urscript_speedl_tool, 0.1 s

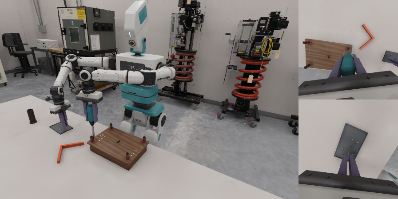R -576 650 983, 7 100 -3, 36 0 93, 8. L -304 477 787, -1 100 -1, -97 -1 24, 37. Base. Camera 687, 1 40 92, 100 -4 0

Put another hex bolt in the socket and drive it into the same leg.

speedl(in_tool([0.006, -0.007, 0.022, -0.04, -0.52, -0.04]), a=5) # right
rq_move(237) # right
speedl(in_tool([0.003, 0.004, 0.018, 0.00, 0.00, 0.00]), a=5) # left
rq_move(255) # left
set_base([0.000, 0.000, 0.00])
